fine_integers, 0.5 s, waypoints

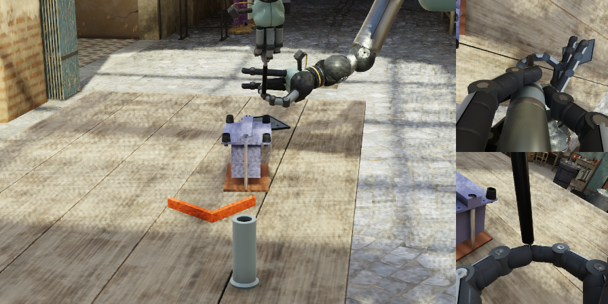R 480 -210 146, 77 60 -22, 64 -68 36, 0, tips 0 -8 128, 23 95 136, 0 5 130, -23 89 139. L 464 -159 275, 9 -38 -92, 32 -86 39, 24, tips 0 18 144, 23 1 145, 0 -24 146, -23 3 143. Camera 193 1647 568, 19 -94 -29, -98 -20 -1
48014,-21034,14632,-20173,-11571,-18398,0,0,-817,12838,2303,9450,13612,0,467,13034,-2303,8919,13943,46364,-15950,27503,27008,4736,290,2413,0,1782,14416,2303,61,14489,0,-2401,14633,-2303,305,14288

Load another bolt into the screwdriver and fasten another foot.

47856,-20906,14683,-20160,-11696,-18271,0,0,-531,12652,2303,9411,13631,0,76,12829,-2303,8913,13885,46344,-15956,27534,27018,4735,286,890,0,0,13672,2303,23,14459,0,205,13547,-2303,306,14273
